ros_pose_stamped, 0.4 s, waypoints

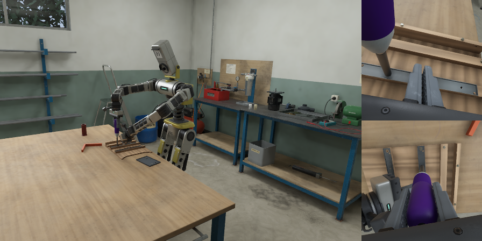R 499 -39 185, 1 -1 -100, 17 -98 1, 33. L 446 -39 53, 0 -79 -61, -100 0 0, 3. Base. Camera 1187 1719 708, -57 -78 -25, -81 58 3
right_pose: {position: {x: 0.4994, y: -0.0394, z: 0.1846}, orientation: {x: 0.996, y: 0.087, z: 0.005, w: 0.003}}
right_gripper: {position: 0.0335}
left_pose: {position: {x: 0.4463, y: -0.0389, z: 0.0528}, orientation: {x: 0.636, y: -0.634, z: 0.312, w: 0.310}}
left_gripper: {position: 0.0034}
base: {forward: 0.0000, left: 0.0000, turn_left: 0.000}

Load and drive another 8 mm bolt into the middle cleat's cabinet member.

right_pose: {position: {x: 0.4993, y: -0.0394, z: 0.1766}, orientation: {x: 0.996, y: 0.088, z: 0.007, w: 0.001}}
right_gripper: {position: 0.0237}
left_pose: {position: {x: 0.4470, y: -0.0389, z: 0.0523}, orientation: {x: 0.636, y: -0.634, z: 0.311, w: 0.311}}
left_gripper: {position: 0.0067}
base: {forward: 0.0001, left: 0.0000, turn_left: 0.000}
